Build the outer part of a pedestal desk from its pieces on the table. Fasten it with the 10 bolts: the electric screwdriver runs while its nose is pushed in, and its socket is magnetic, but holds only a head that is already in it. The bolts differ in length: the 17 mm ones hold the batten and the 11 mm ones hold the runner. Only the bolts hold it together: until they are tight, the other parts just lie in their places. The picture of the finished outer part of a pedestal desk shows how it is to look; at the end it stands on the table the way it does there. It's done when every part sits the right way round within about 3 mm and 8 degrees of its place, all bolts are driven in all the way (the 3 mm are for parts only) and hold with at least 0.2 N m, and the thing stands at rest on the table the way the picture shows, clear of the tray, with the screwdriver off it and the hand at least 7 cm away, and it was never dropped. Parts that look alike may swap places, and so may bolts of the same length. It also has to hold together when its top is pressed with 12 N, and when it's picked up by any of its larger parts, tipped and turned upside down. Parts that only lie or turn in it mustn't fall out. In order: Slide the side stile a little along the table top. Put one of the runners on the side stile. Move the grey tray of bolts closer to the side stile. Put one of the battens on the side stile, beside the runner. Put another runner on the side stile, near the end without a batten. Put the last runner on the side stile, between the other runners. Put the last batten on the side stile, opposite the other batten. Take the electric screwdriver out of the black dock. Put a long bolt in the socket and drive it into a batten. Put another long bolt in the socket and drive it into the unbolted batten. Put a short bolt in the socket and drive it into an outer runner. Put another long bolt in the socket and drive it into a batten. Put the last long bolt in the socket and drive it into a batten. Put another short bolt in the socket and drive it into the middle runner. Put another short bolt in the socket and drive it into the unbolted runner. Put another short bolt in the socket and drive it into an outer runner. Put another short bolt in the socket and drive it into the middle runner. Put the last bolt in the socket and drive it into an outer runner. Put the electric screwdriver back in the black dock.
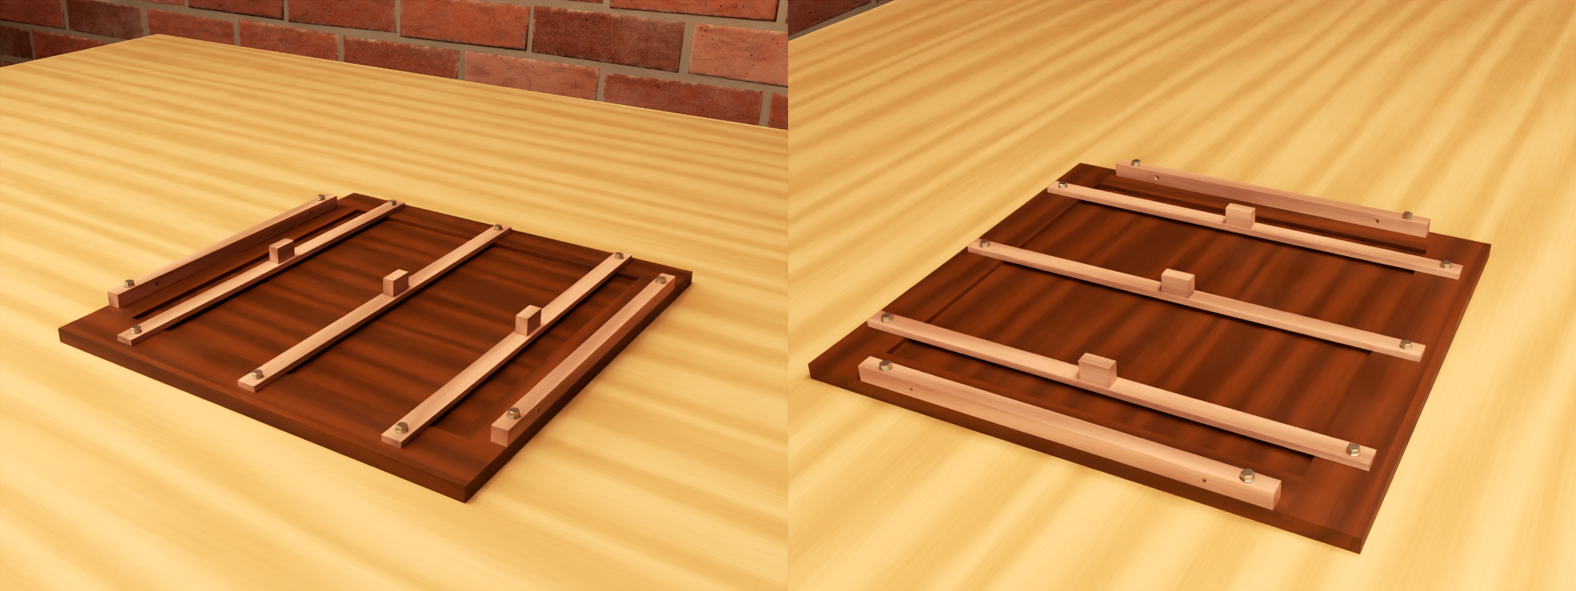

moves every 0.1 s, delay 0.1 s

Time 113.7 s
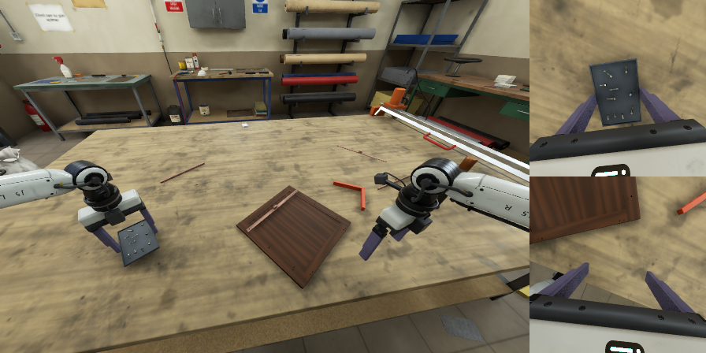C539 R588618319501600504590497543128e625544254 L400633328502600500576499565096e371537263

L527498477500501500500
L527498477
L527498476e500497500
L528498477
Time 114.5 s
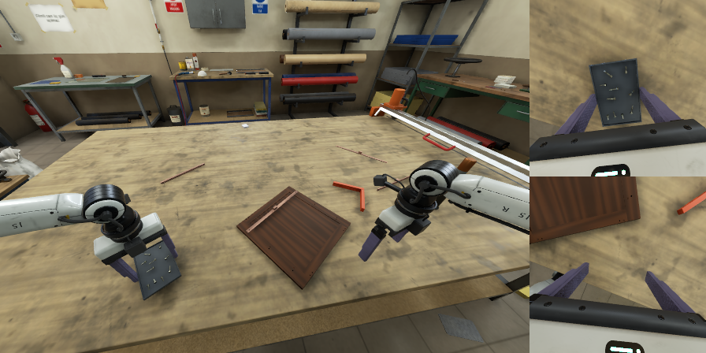C539 R588620319501600504590497543128e624545254 L424635308502600500577499564096e370538262

L526499477
L521501481
L515503486
L508506492
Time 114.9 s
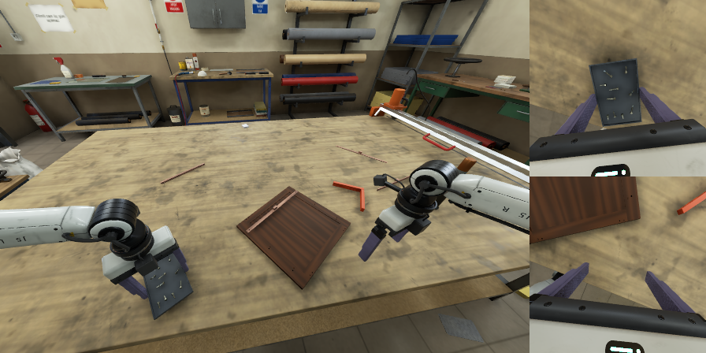C539 R588619319501600504590497543128e624545254 L436635297502600500577498564096e372538266

L503508497
L500507500
L500505501
L500502500
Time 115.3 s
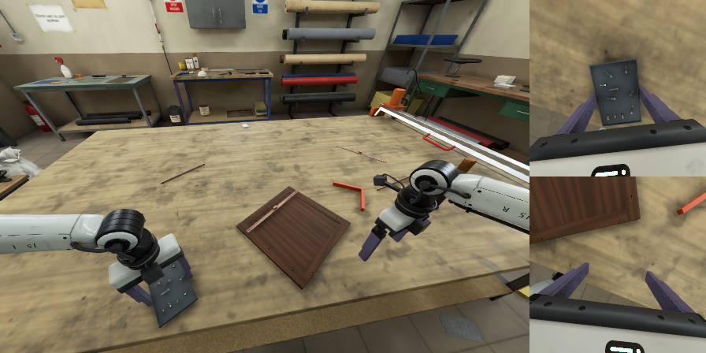C539 R588619319501600504590497543128e625544254 L438640295503600499577498564096e373539269

hold
hold
L500497500
hold
L500500500500500500532
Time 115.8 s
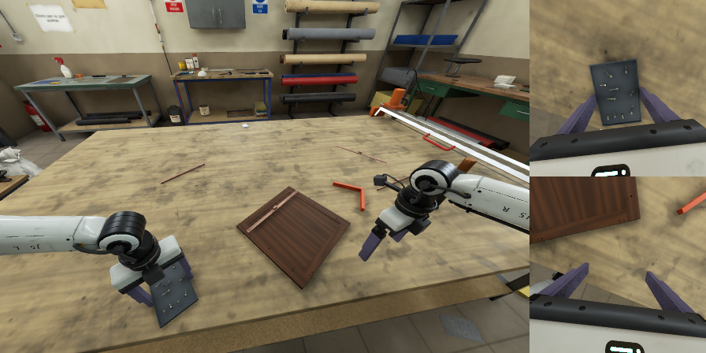C539 R588619319501600504590497543128e625545254 L438641295502600499577498564096e373540269

hold
hold
hold
hold
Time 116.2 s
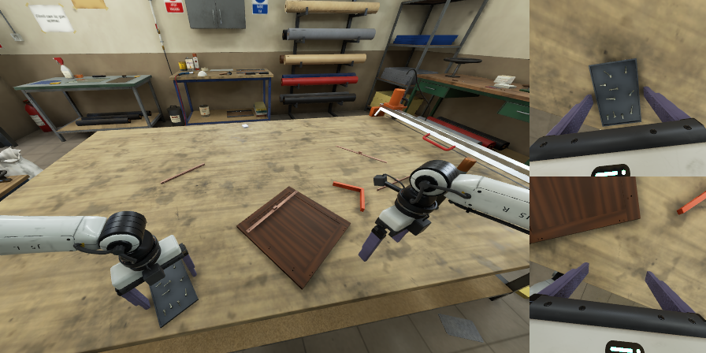C539 R588620319501600504590497543128e624545254 L438641295502600500577498564125e373540269

hold
L500497500
L500486499
L500476499
L500473499
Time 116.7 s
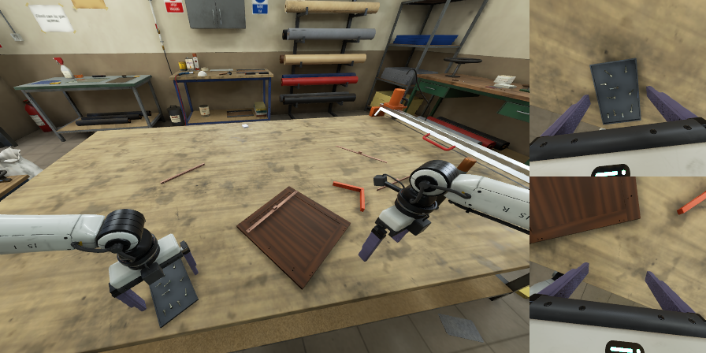C539 R588620319501600504590497543128e624545254 L438640295502600499577499564128e373539268

L500475500
L500486500
hold
L500500500
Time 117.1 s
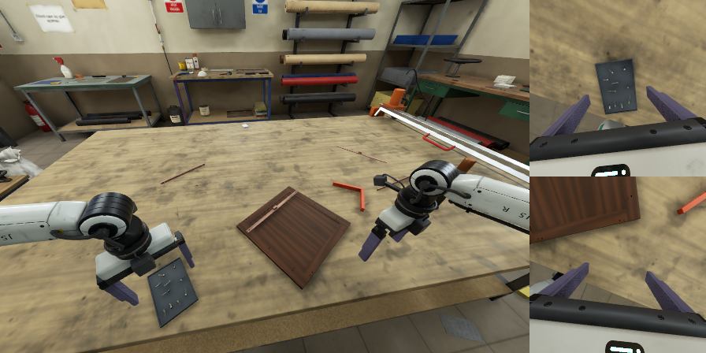C539 R588619319501600504590497543128e624545254 L438628295503600500577498564128e371538265

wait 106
L500500500500500500460
L500500500500500500460
L500500500500500500460
hold
hold
L500500500500500500460
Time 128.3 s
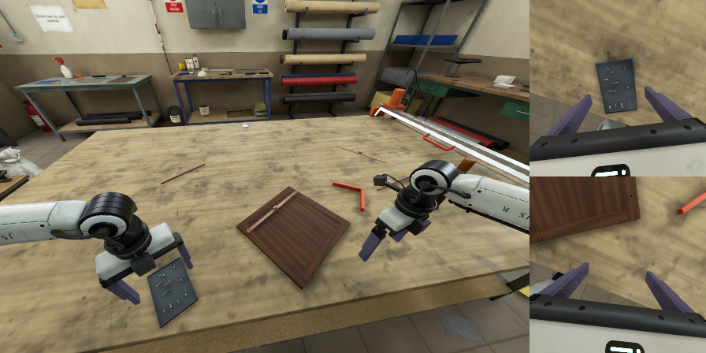C539 R588619319501600504590497543128e624545254 L438628295503600499577498564109e371538265

L500500500500500500460
L500500500500500500465
hold
hold
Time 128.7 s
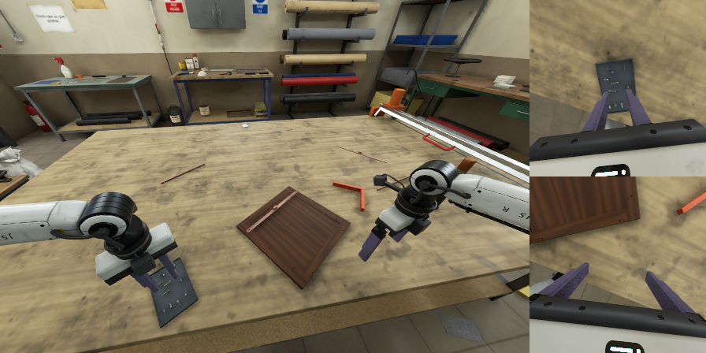C539 R588619319501600504590497543128e624545254 L438628295503600499577498564034e371538265

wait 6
B500500499
R502500498 L501500501 B500500494
R505500495500501500500 L504500503500502500500 B500500486
R509500492500503500500 L508500505500503500500 B500500478
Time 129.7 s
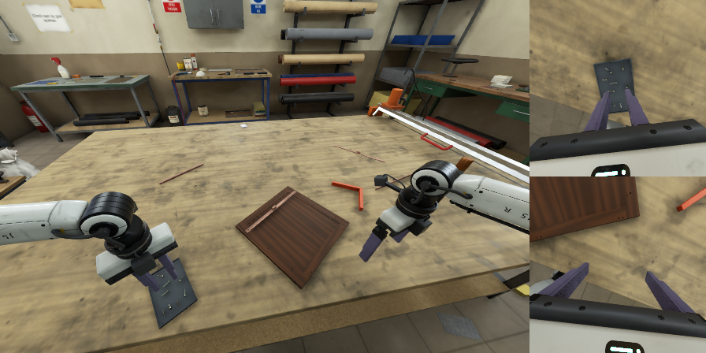C539 R588619319501600504590497543128e625544253 L439628295503600499577498564034e371538265

R512500490500504500500 L511500507500503501500 B500500470
R513500489500503500500 L511500507500503500500 B500500462
R513501489500503500500 L511500507500503500500 B500500455
R512500489500503500500 L511499506500504500500 B500500448
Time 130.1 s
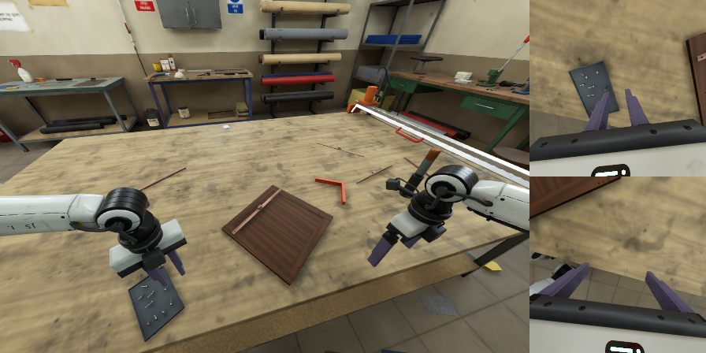C539 R594619314502600505592496539128e627544251 L443628298502600499580499560034e373537269

R511500490500503500500 L510500505500504500500 B500500442
R510500490500503500500 L509500505 B500500437
R508500491499503500500 L508500505501502500500 B500500432
R507500492499502500500 L507500504501503500500 B500500428
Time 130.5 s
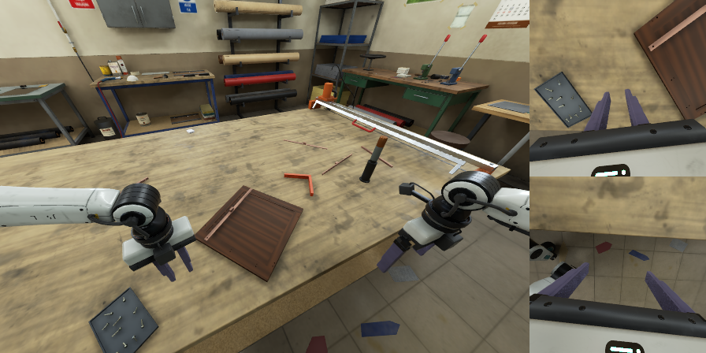C539 R598619310502600505594496535128e631544243 L447628300502600499583499556034e378536277

R507500492500502500500 L507500504500502500500 B500500425
R506500493 L506499503500502500500 B500500422
R505500495500501500500 L504499502 B500500420
R503500497500501500500 L503500502 B500500420
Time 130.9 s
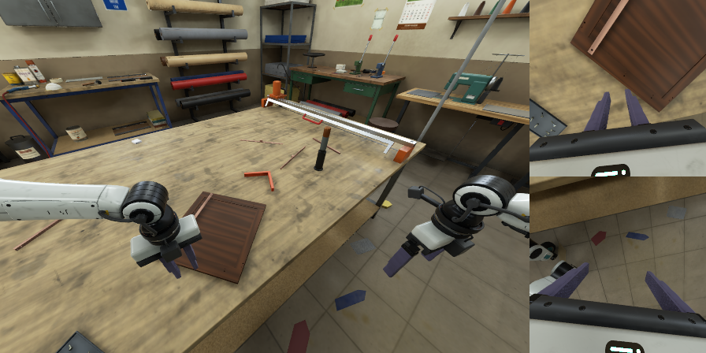C539 R601619306502600504595496532128e631544243 L450628302502600499585499553034e378536277

R502500498 B500500420
B500500421
R500500500 B500500422
R498500502 L499500499 B500500425
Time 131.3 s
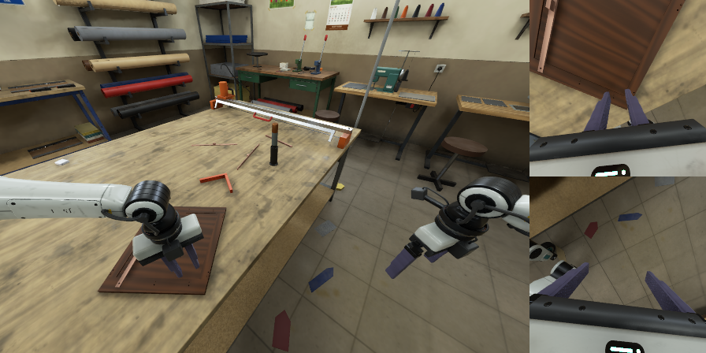C539 R602619306502600505595496531128e633544237 L451628302502600499585499553034e381536281

R497500503 L497500498 B500500428
R495500504499499500500 L495500498500499500500 B500500433
R494500506500498500500 L495500497500498500500 B500500437
R494500507500498500500 L494500496500498499500 B500500443
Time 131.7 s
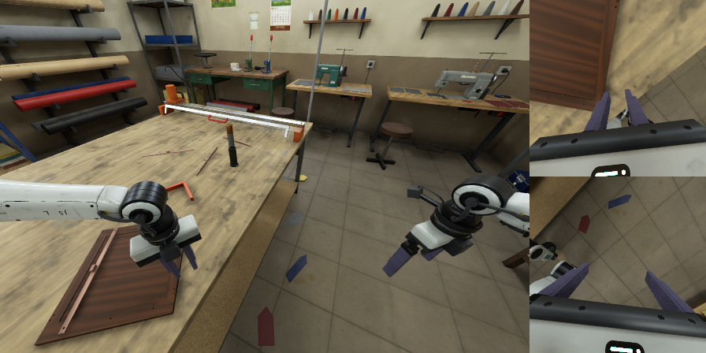C539 R600620307502600504595497532128e631544242 L449628302502600499584499554034e378536277

R493500508500498500500 L492500496500498499500 B500500449
R491499509500497500500 L491500496500498500500 B500500456
R490500509500497500500 L491500495500497500500 B500500463
R489500510500497500500 L491500495500497500500 B500500470
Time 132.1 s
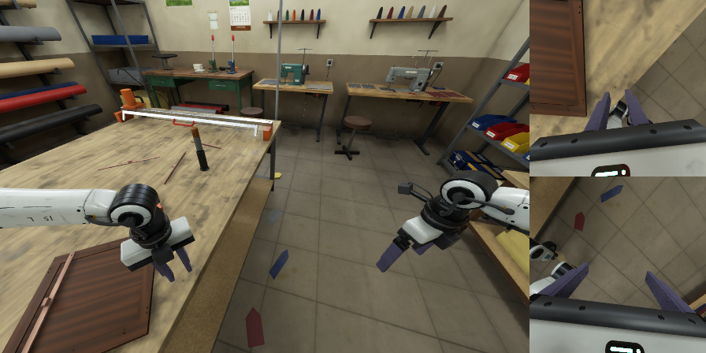C539 R597619311502600504593497536128e630544245 L446628300502600499583499556034e376537274

R489500511500497500500 L490500494500497500500 B500500478
R488500511500497500500 L489500493500496500500 B500500486
R487500511500497500500 L489500493500496500500
R487500511500497500500 L490500493500497500500 B496500499
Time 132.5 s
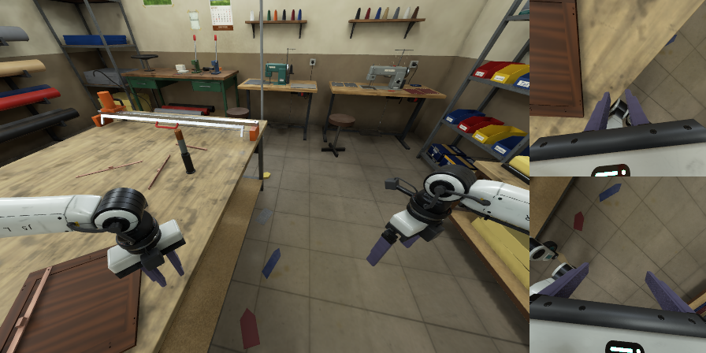C539 R592619316501600504592497540128e627545249 L441628297502600499579498561034e373538270

R490500509500497499500 L492501494500498500500 B487500500
R494499504 L495500496 B477500500
R498499501501499500500 L497499497501499500500 B467500500
R499499500 B459500500
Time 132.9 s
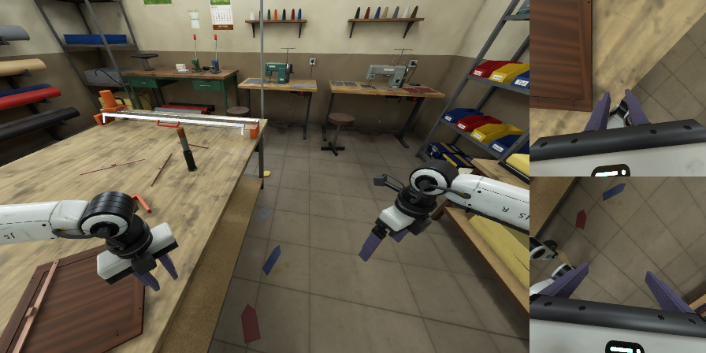C539 R588619319502600504590497543128e625545255 L439628295502600499578498563034e372538267

B452500500
B446500500
R500500500 B440500500
B436500500
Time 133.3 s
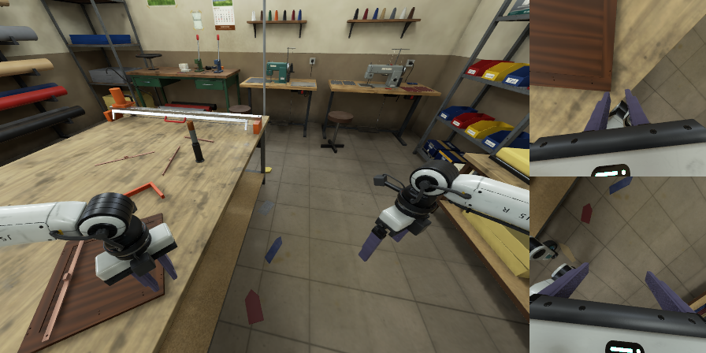C539 R588619319501600505590497544128e625545257 L438628295502600500577498564034e371538267

B434500501
B434500501
B435500500
B437500500
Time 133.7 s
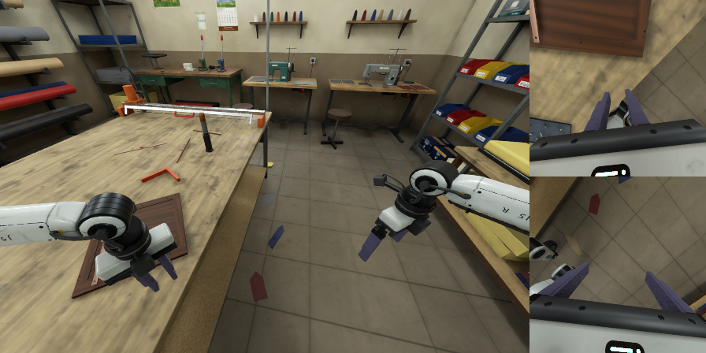C539 R588619319501600505590497544128e625545257 L438628295503600500577498564034e372538268

B440500500
B445500500
B452500500
B459500500
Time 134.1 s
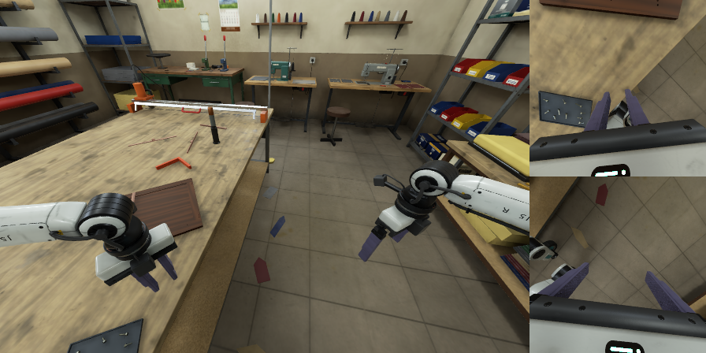C539 R588619319502600505590496544128e625545257 L438628295503600500577498564034e371538267

B467500500
B476500500
B486500500
R500501501 B495500502
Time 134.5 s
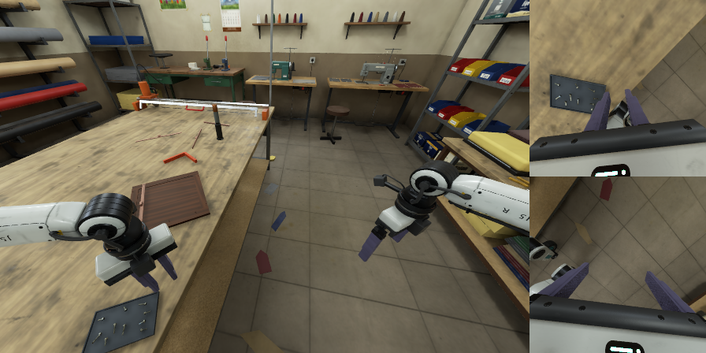C539 R588619319502600505590496543128e625545255 L438628295503600500577498564034e371538266

R498501503 L498500499499499500500 B500500509
R492500507499498500500 L494500496499498500500 B501500522
R484500511500496500500 L488500491500496500500 B500500536
R479499515500495500500 L484501488500495500500 B499500548
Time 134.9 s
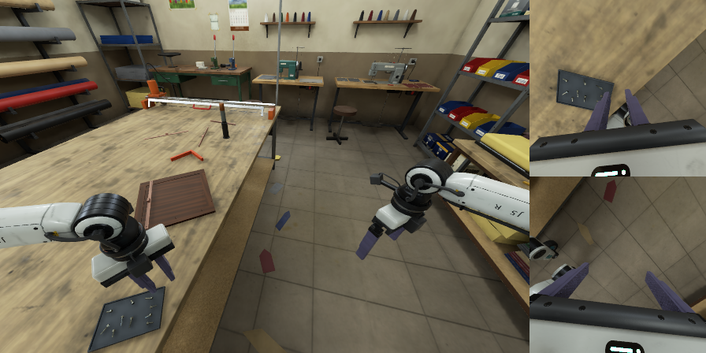C539 R585620321501600504589497545128e624545253 L436628293502600500576498565034e371539264

R478499515500494500500 L484501487500495500500 B499500558
R480500514500495500500 L486500489500495500500 B500500566
R484500511501496500500 L489500490500496500500 B500500570
R489500508501497500500 L492500493500497501500 B500500570
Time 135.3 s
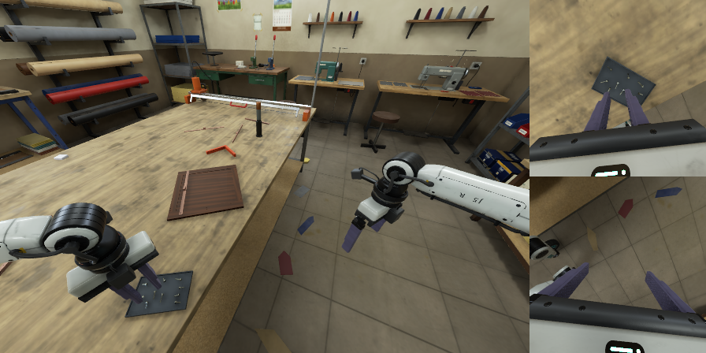C539 R576619327501600504585497552128e618546260 L430628288503600500570498571034e368540255

R495500504 L496500496 B500500568
R500500500 L500500500 B500500563
R506500496500501500500 L504500503500501500500 B500500555
R511500493500503500500 L508500507500503500500 B500500544
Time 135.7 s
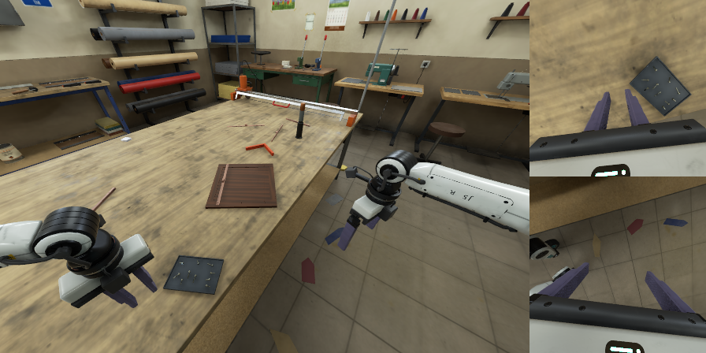C539 R575619328501600504584497554128e616546263 L429628287502600500569498572034e367540251

R516500490500504500500e512495488 L511500510500504500500 B500500531
R520500486500505500500 L514500512500505500500 B500500517
R522500484500506500500 L516499513500506500500
R521500485500505500500 L516499511500505500500
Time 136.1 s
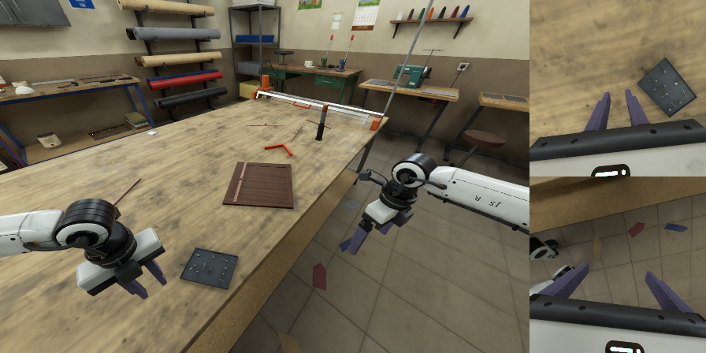C539 R582619323501600504588497548128e620545260 L434628292502600500574498567034e368540256

R515500489500503500500 L512500508500504500500e508494520
R507500494500502500500 L506500504
R502501497
R501501498 L500501501
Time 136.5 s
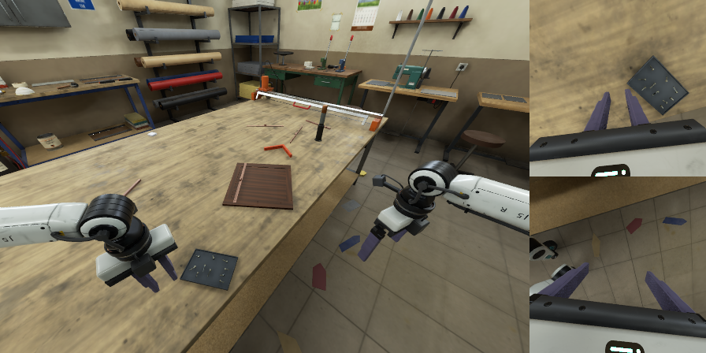C539 R588620319501600505590497544128e624545254 L438629295502600500577498564034e371539265

hold
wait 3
R500500500
L499500501
L494500508500504500500
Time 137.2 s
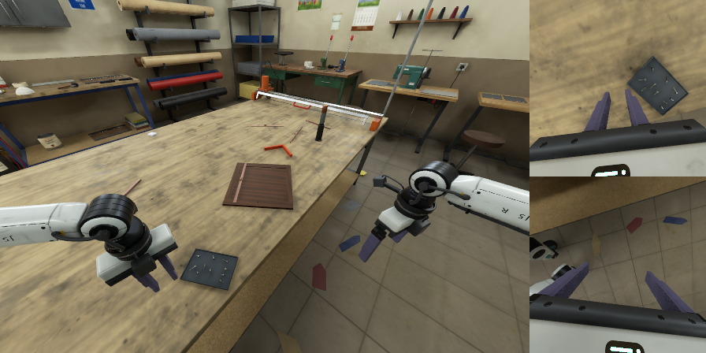C539 R588620319501600504590497544128e624545254 L438629295502600500577498564034e371539265

L487500517500509500500
L480500527500513500500
L474500534500516500500
L471500537500517500500
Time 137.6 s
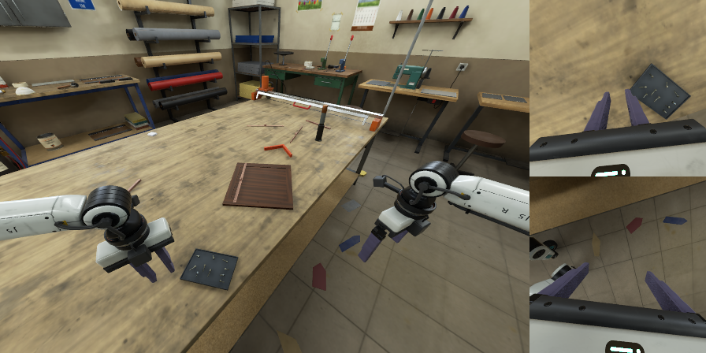C539 R588620319501600504590497544128e624545254 L433629302502600500584498554034e370539263

L471501537500518500500
L472501536500518500500
L472500536501518501500
L472499537501519501500
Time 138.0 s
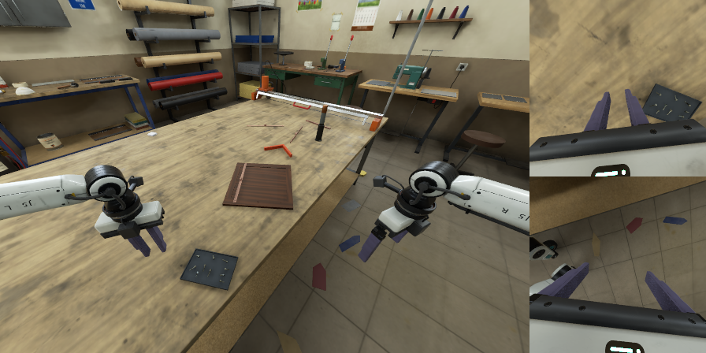C539 R588620319501600504590497544128e624545254 L421629316503600498594498533034e371538265

L471500537501519500500
L471503536501518500500e509497516
L472507533500517501500
L481513522500511501500
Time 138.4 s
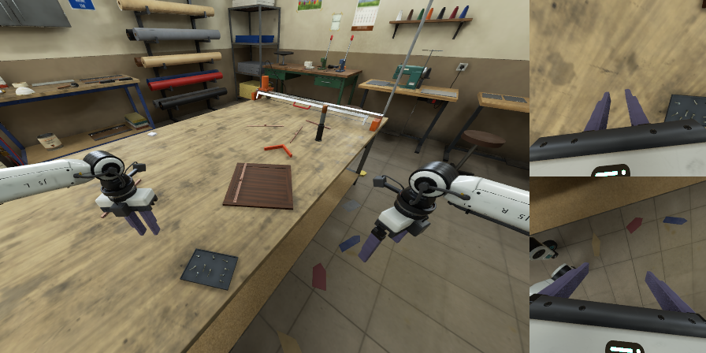C539 R588621319501600504590497544128e624545254 L406630334502600498600498502034e374538271

L493517509
L498512501
hold
L500501500501500500500
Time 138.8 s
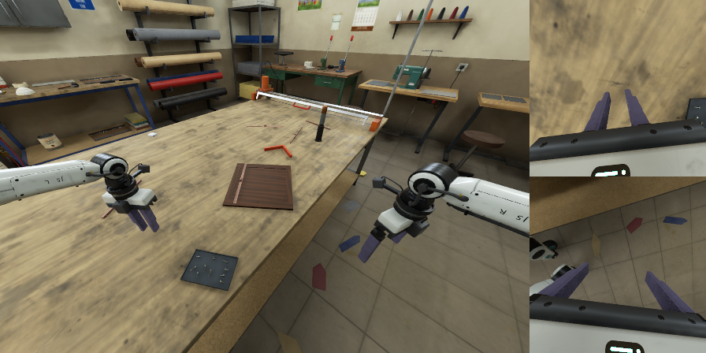C539 R588621319501600504590497544128e624545254 L401636340501600497600498492034e377540276

hold
L500500500
hold
hold
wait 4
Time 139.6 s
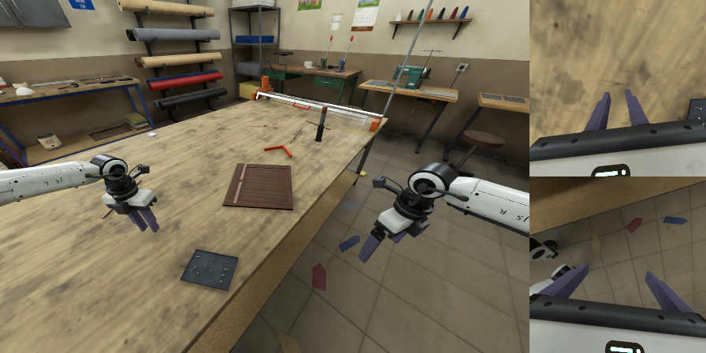C539 R588621319501600504590497544128e624545254 L401637340501600498600498492034e377540275

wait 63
L493499503502500500500
L483497509506500500503
L472495515510500499500
L462494519513500499500
